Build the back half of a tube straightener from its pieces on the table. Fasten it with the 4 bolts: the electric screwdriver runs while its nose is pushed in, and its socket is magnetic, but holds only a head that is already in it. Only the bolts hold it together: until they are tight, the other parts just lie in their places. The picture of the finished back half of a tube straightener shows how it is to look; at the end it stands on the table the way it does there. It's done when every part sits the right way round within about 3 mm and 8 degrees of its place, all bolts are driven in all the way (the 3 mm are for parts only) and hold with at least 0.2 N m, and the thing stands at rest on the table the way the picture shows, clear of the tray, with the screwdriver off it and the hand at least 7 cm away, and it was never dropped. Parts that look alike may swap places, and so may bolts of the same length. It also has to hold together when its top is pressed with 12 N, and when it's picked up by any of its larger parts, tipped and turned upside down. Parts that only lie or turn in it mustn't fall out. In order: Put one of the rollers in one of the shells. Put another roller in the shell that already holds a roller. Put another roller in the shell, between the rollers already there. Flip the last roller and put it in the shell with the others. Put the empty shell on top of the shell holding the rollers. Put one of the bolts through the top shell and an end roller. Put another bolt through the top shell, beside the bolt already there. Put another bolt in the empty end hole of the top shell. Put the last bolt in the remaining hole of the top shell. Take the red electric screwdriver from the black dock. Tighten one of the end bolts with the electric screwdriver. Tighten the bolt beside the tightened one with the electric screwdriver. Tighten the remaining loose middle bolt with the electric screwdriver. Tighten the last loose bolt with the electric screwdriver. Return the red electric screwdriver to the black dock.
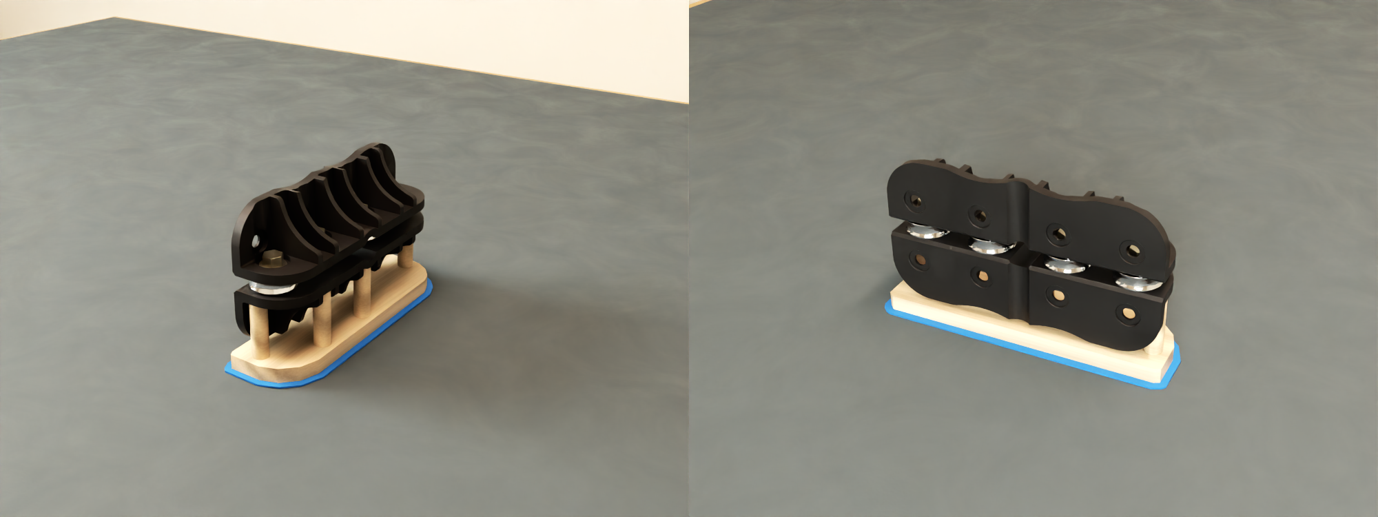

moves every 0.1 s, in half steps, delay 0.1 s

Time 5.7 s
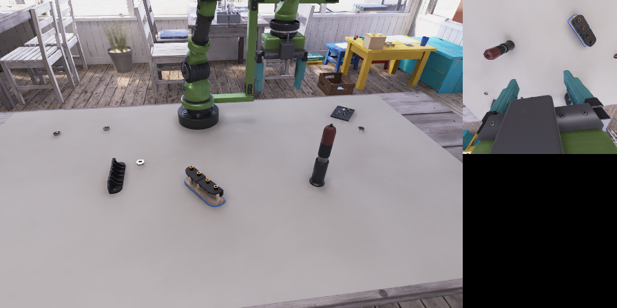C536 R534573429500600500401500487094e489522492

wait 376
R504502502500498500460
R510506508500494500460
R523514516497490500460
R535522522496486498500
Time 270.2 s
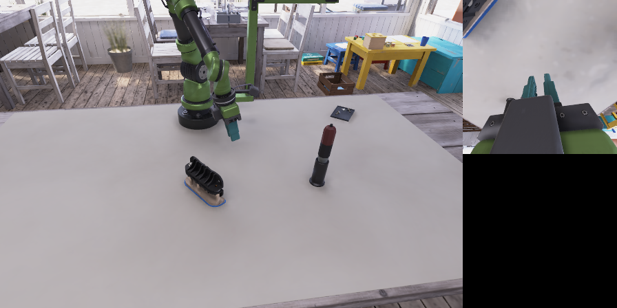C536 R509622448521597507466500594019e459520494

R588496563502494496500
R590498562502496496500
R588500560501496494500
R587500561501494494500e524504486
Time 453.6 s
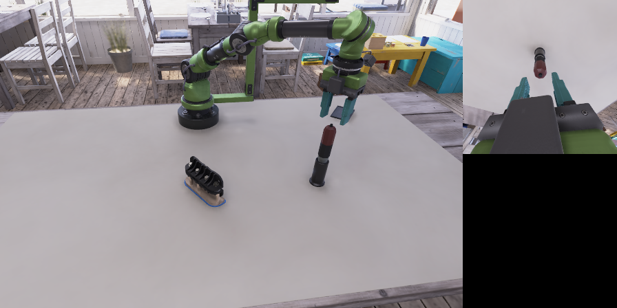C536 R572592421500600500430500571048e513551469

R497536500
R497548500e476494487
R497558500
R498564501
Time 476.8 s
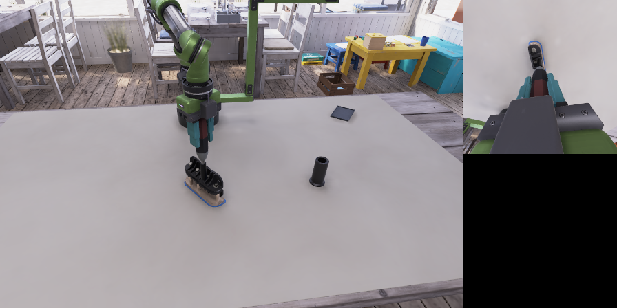C536 R485599405500600500426500433032e455530476

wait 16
R501492502
R502488503
R505490504
R507496507
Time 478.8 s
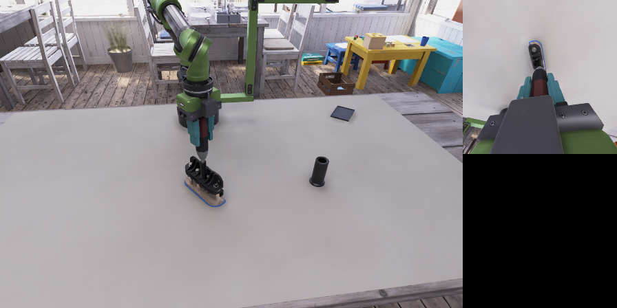C536 R485598405500600500426500433032e456530477

R509498509
R507500507
R506502505
R505502504
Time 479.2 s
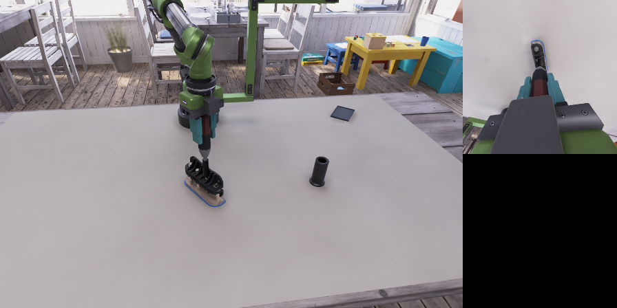C536 R486598407500600500426500433032e456529477

R503502500
R500504500
R498504501
R500504500
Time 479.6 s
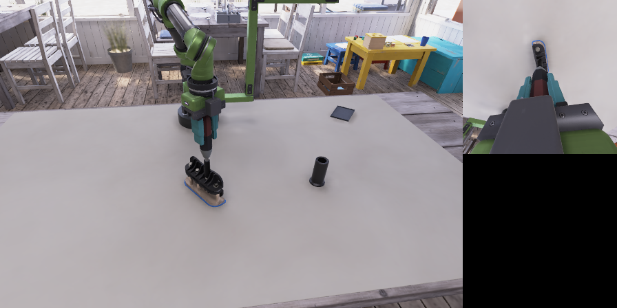C536 R487599407500600500426500433032e456529477

R500506500
R500508500
R500508500
R500510500
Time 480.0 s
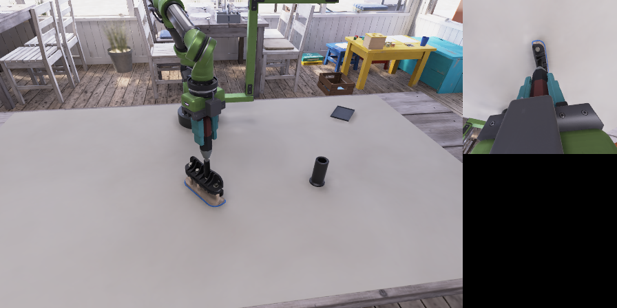C536 R487599407500600500426500433032e456529477

hold
R498510501
R501510502
R500512500
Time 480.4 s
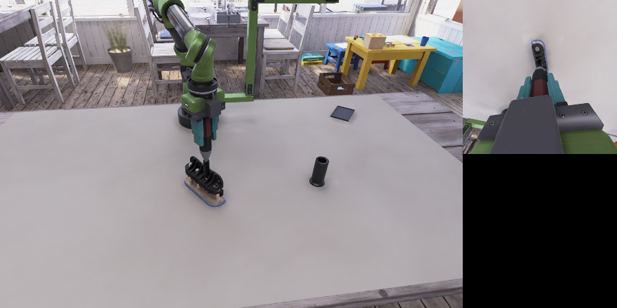C536 R487600407500600500426500433032e456529477

R500514500
hold
hold
hold
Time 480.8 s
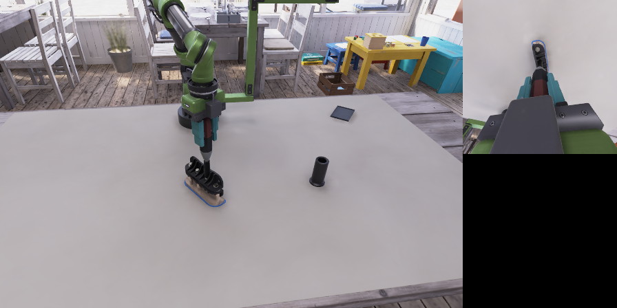C536 R487600407500600500426500433032e456529477

R500514500
hold
hold
hold
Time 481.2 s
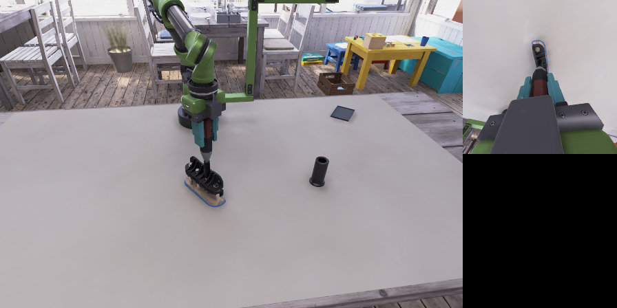C536 R487600407500600500426500433032e456529477

R497512500
hold
R499512498
R500514500
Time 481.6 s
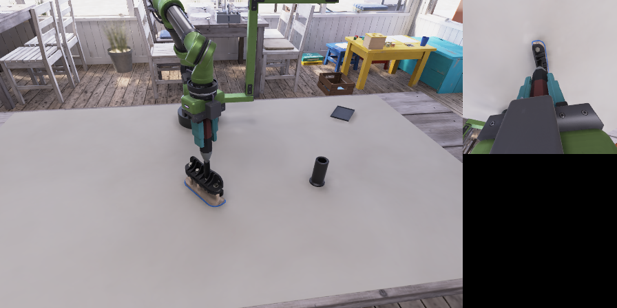C536 R487600407500600500426500433032e456529477

hold
hold
R500514500
hold
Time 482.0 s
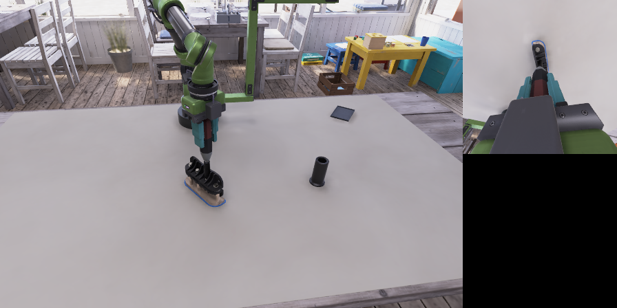C536 R487601407500600500426500433032e456530477

R500514500
hold
R500514500
R498514501
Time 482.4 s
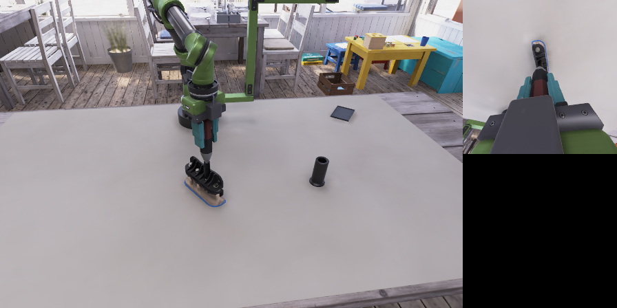C536 R487601407500600500426500433032e456530477

R498514501
hold
R500514500
hold
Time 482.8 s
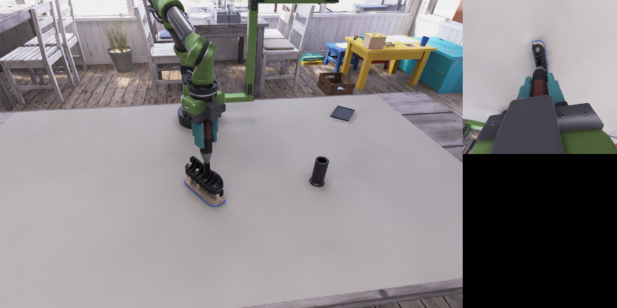C536 R487601407500600500426500433032e456529477

R500508500
hold
R500510500
hold
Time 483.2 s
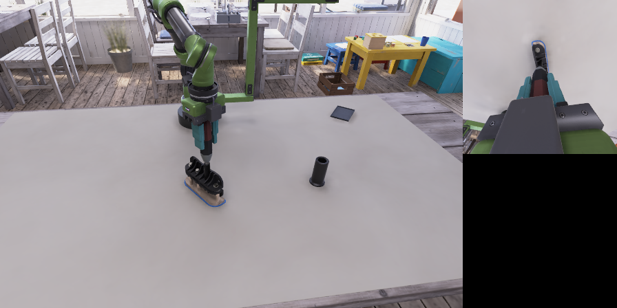C536 R487602407500600500426500433032e456530477

hold
hold
hold
hold
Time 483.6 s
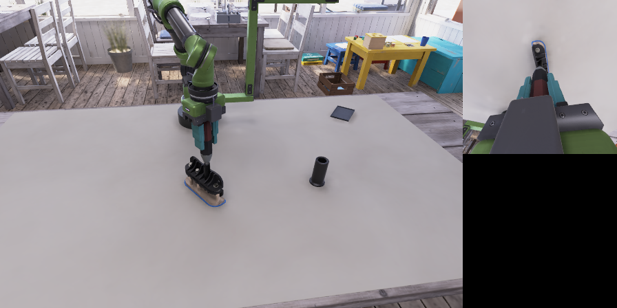C536 R487602407500600500426500433032e456530476

hold
hold
R500506500
R498500501
R498496501
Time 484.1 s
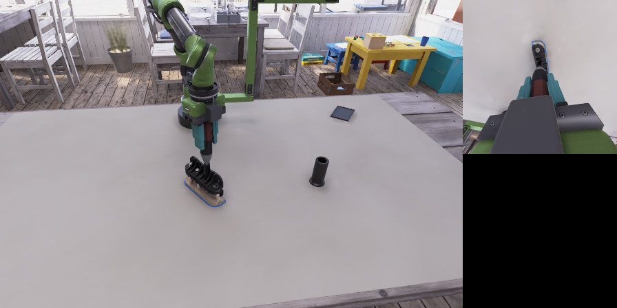C536 R487602407500600500426500433032e456530476

R497494500
R497490500
R499482498
R492474496
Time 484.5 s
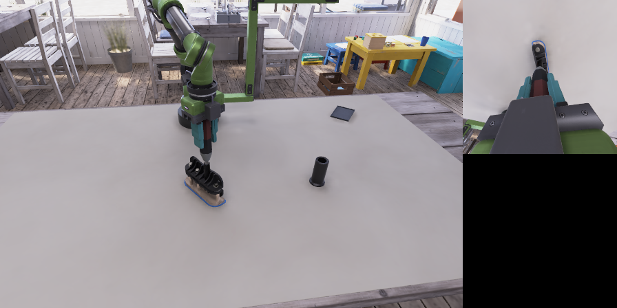C536 R487601407501600500426501433032e456529477

R478476486
R468482488
R464490508
R467496526
